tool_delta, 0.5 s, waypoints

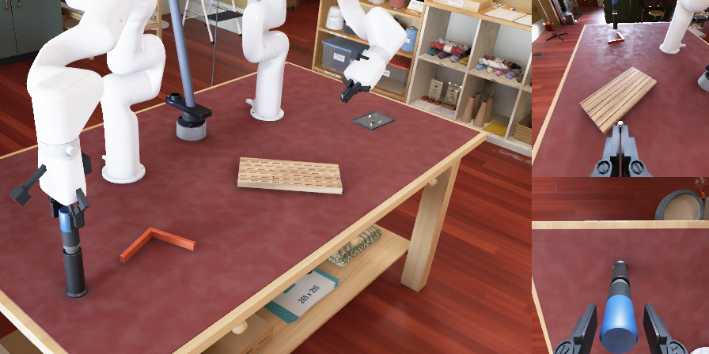R -354 705 1004, 1 100 0, -75 1 66, 55. L 308 686 1715, -58 59 -56, -70 0 71, 2. Camera 915, 4 51 86, 100 -8 0

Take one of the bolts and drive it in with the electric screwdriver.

R500500518500500500500 L500500500500500500498
